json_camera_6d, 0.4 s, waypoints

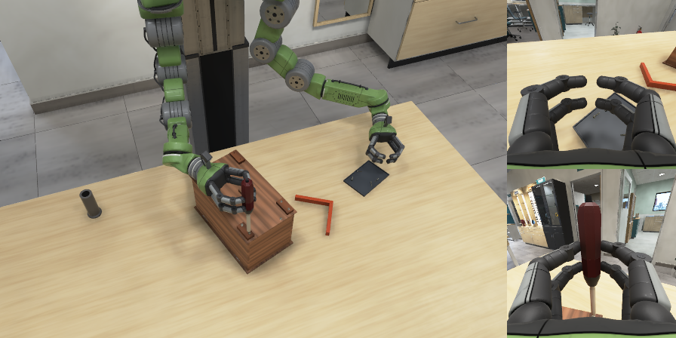R -18 74 1081, 76 45 -47, -64 60 -48, 23, tips 18 -20 145, 18 18 145, -18 19 145, -18 -20 145. L 462 -26 1505, 0 90 -43, -100 0 0, 12, tips 18 14 131, 18 -14 131, -18 -14 131, -18 14 131. Base. Camera 1988, 0 -65 -76
{"right": {"position": [-0.018, 0.074, 1.081], "rotation": [-0.066, -0.662, -0.746, -0.643, 0.600, -0.476], "gripper": 0.023, "thumb": [0.018, -0.020, 0.145], "index": [0.018, 0.018, 0.145], "middle": [-0.018, 0.019, 0.145], "ring": [-0.018, -0.020, 0.145]}, "left": {"position": [0.462, -0.026, 1.505], "rotation": [0.002, -0.432, -0.902, -1.000, -0.004, 0.000], "gripper": 0.012, "thumb": [0.018, 0.014, 0.131], "index": [0.018, -0.014, 0.131], "middle": [-0.018, -0.014, 0.131], "ring": [-0.018, 0.014, 0.131]}, "base": [0.000, 0.000, 0.000]}

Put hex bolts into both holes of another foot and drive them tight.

{"right": {"position": [-0.018, 0.069, 1.074], "rotation": [-0.067, -0.664, -0.745, -0.642, 0.600, -0.478], "gripper": 0.008, "thumb": [0.018, 0.003, 0.134], "index": [0.016, -0.015, 0.127], "middle": [-0.020, -0.015, 0.127], "ring": [-0.018, 0.014, 0.127]}, "left": {"position": [0.463, -0.026, 1.505], "rotation": [0.000, -0.433, -0.901, -1.000, -0.003, 0.002], "gripper": 0.012, "thumb": [0.018, 0.014, 0.131], "index": [0.018, -0.014, 0.130], "middle": [-0.018, -0.014, 0.131], "ring": [-0.018, 0.014, 0.131]}, "base": [0.000, 0.000, 0.000]}
